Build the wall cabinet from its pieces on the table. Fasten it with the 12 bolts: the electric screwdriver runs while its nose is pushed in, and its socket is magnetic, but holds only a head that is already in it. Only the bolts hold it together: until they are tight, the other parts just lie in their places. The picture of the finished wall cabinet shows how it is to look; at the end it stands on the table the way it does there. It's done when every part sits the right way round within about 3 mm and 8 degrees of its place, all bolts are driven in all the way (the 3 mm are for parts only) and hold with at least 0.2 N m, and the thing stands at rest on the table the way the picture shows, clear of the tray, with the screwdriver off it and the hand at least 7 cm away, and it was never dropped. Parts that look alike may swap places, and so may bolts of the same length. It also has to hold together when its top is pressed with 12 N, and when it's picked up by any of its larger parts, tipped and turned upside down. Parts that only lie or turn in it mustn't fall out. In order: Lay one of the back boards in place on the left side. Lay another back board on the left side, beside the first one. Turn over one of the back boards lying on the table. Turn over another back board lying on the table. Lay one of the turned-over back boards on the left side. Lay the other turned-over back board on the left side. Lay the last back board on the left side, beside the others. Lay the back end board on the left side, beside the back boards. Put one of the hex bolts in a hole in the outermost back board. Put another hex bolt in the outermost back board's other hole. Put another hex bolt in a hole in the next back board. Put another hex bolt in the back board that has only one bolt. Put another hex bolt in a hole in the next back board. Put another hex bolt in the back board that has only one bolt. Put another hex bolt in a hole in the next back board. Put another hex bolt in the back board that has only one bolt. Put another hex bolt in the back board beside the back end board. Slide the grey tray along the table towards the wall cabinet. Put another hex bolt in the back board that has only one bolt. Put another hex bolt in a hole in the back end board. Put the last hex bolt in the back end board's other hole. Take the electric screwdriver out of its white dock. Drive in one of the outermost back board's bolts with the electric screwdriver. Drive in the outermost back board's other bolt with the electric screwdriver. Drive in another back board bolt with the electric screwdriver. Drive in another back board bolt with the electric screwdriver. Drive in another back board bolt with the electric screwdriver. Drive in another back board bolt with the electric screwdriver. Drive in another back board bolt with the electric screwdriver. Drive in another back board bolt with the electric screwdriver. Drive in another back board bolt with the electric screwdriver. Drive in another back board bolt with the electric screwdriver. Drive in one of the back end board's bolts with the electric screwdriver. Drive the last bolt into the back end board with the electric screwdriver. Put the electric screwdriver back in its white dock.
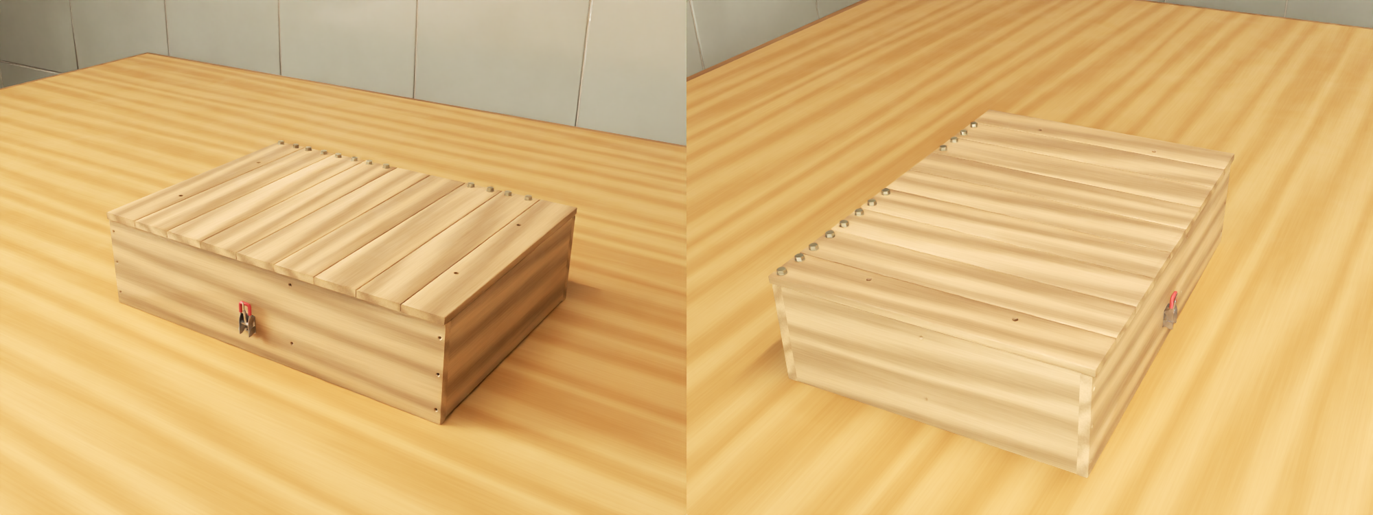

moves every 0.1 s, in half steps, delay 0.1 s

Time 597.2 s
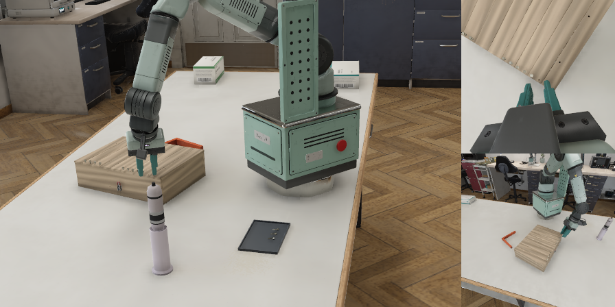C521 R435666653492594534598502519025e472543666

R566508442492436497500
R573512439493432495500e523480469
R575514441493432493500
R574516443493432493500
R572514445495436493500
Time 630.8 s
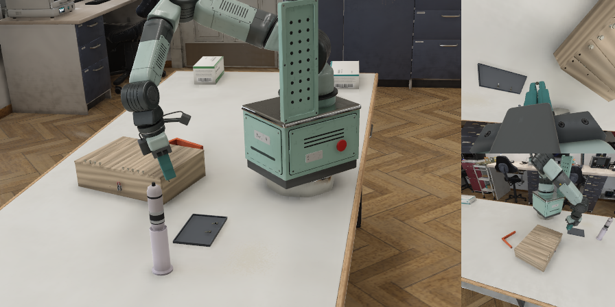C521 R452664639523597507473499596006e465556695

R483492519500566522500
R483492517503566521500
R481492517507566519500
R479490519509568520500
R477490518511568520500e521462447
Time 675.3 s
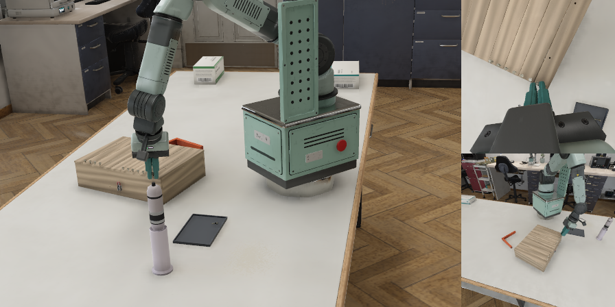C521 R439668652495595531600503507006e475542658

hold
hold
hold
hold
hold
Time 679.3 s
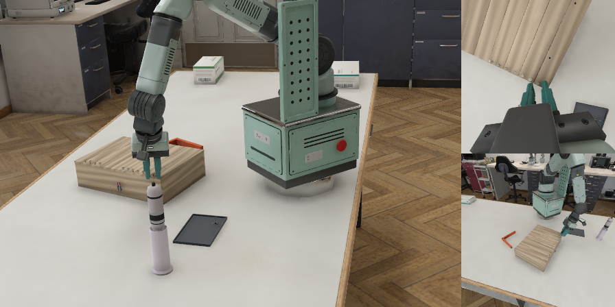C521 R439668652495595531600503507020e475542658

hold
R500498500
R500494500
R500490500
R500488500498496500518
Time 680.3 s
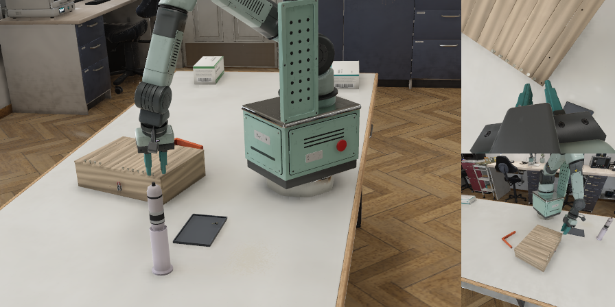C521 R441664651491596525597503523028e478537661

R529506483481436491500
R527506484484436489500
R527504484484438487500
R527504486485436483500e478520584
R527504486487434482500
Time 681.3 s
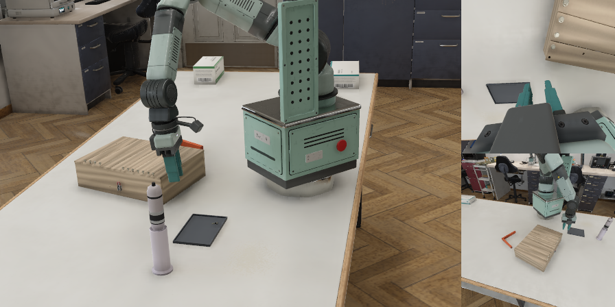C521 R456667643513599498509501600028e471545691

R520506489502434478500
R520504489505436481500
R518504489507438481500
R518504489511436482500
R518504487513434484500e481534446
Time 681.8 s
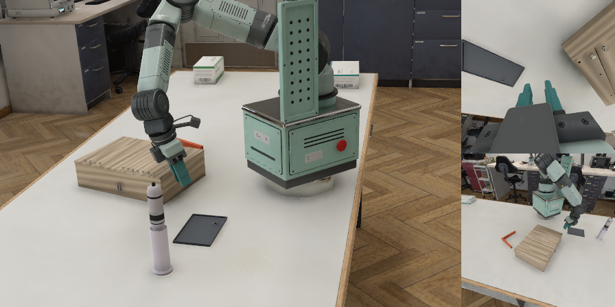C521 R460668640528595512457501590028e464557690

R516506486515432484500
R516508486517432485500
R517506485518434489500
R519506483520432491500
R517506481521432493500e506520416
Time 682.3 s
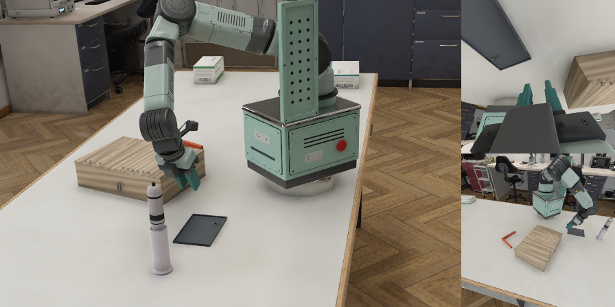C521 R465670636522587545410501543028e460565673

R515506480521434497500
R513506480520438499500
R513506480520438501500
R514506478520438503500
R516506476519434505500e527514423
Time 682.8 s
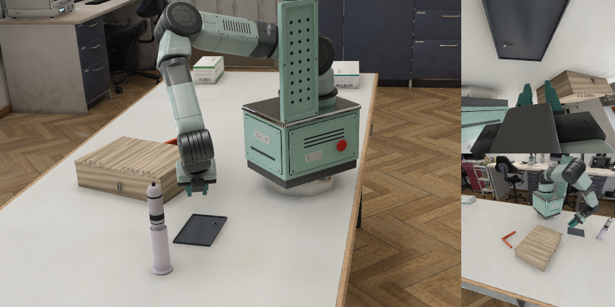C521 R469671631489575565401500484028e464568651

R516506476521434508500
R518504475518434511500
R520504475516434513500
R520504475516434515500
R522506475514434516500e546522433
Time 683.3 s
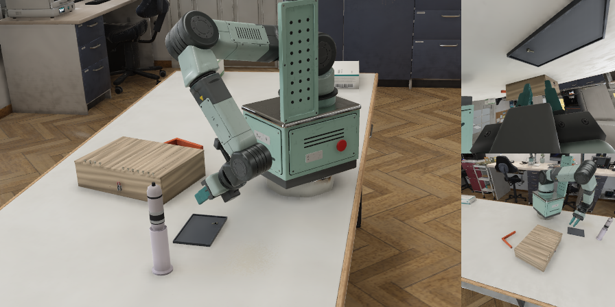C521 R474673624444561556429500430028e473571630

R522510475511438518500
R517514481508448515500
R514520486504460511500e527536462
R510524491503474507500e505546485
R505524497501486504500e490548500
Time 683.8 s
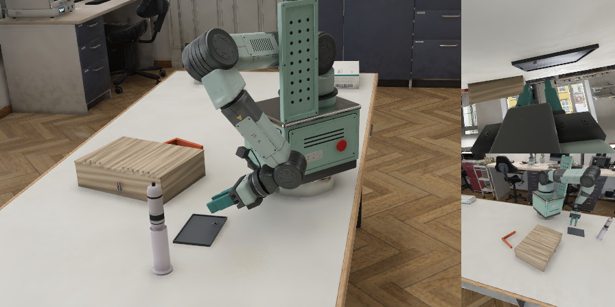C521 R479676618417549526470499405028e484579615

R500520498502492502500
R500514500
R500506500
hold
hold
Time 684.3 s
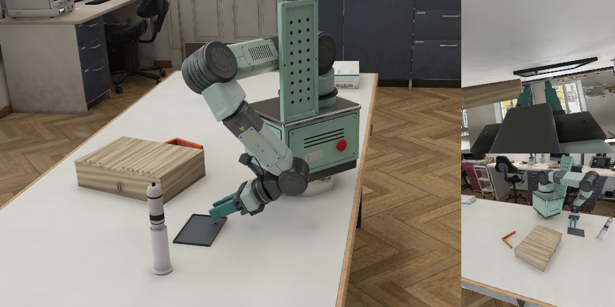C521 R479680618415547523474500403028e483586614

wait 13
R500502500500500500485
R500504500
R498508500
R498514500498500500500
R500518500
R500518500
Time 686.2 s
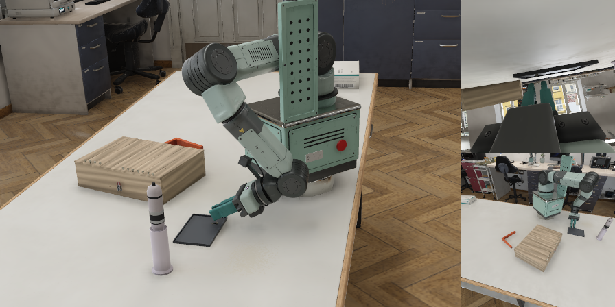C521 R479682618415547522474499403013e483588614

R500514498
R500510498
R500506500
R500504500
hold
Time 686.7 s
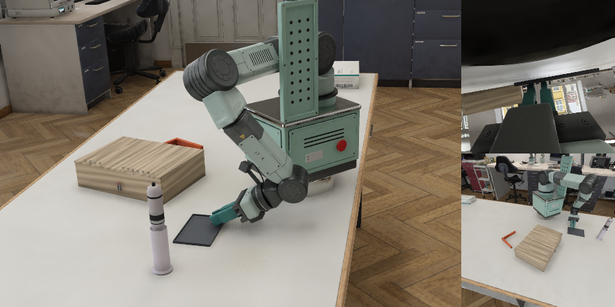C521 R479685618415547522474499403013e483591613

hold
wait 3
R500500500500500500487
hold
hold
hold
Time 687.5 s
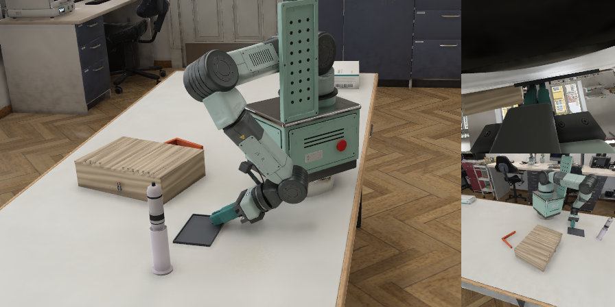C521 R479686618415547522474499403007e483591613

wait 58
R500498500
R500496500
R500494498
R500490498500502500500
R498486502500506498500
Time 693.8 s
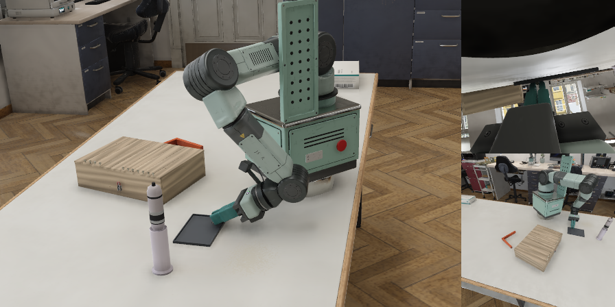C521 R479685618415547522474499403006e483590613

R495482505499514496500e497468506
R493480507495526493500e496456510
R489480508494540489500
R484482512492552485500
R479484515488562484500
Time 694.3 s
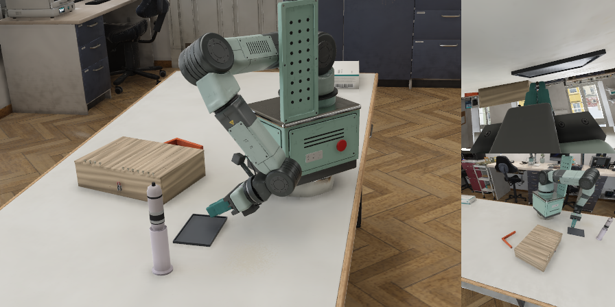C521 R477680619426554540452499412006e481582616

R479486517486566484500
R477486516484564485500
R479486517484562487500
R479486519484562489500e459486574
R478488521481566491500
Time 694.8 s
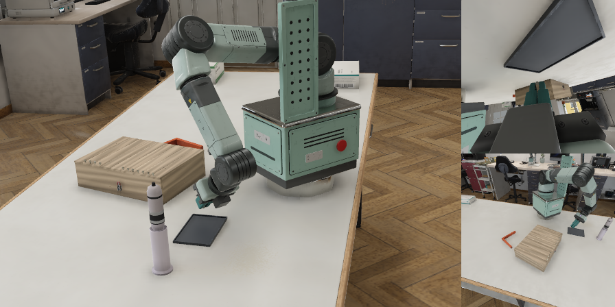C521 R471676624466569564411499454006e470574633

R480490521479566494500
R482490521478568496500
R482488521478568498500
R485488518480564501500e480488586
R483488517481562503500
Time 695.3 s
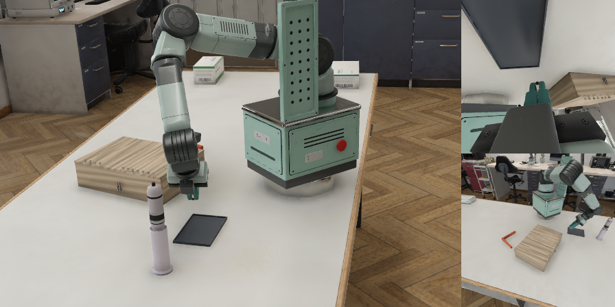C521 R466673629504581559400499508006e462571654

R481488517481562507500
R481486517480562509500
R483486519482566511500
R483486519484568514500e507474580
R483488517485568516500
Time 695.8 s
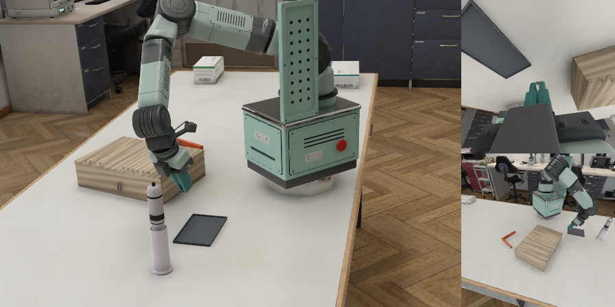C521 R462670634526590534422499562006e460565675

R483490519487566516500
R485492518489564518500
R485490518491564519500
R485488516493562519500e527456533
R485486516497564520500
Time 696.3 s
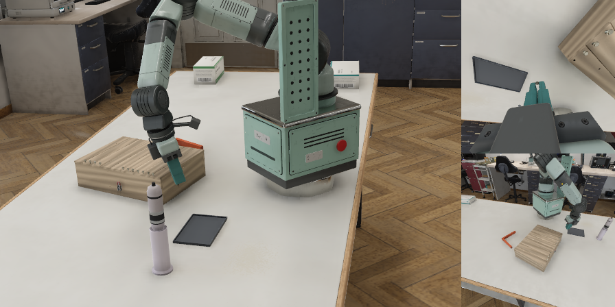C521 R457667639522597505477500597006e465555691

R486486514499566520500
R484486514502566523500
R482486513504566523500e532444465
R482486513507566519500
R482488513509566518500
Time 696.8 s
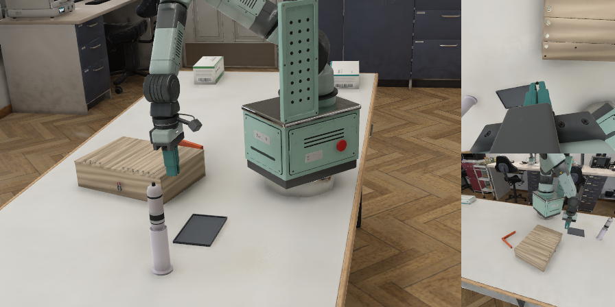C521 R453663643503600498537501593006e473541689

R482488511511564518500
R482488511514562516500
R478488513516564515500
R475488514518568513500e511494447
R477490515518568511500
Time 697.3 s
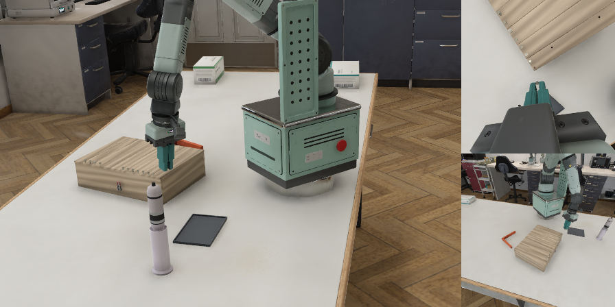C521 R448660646491599513583501556006e480532673

R478492513519562509500
R480498511517554507500
R485504508513542504500
R491506505510526502500
R495508503506514501500
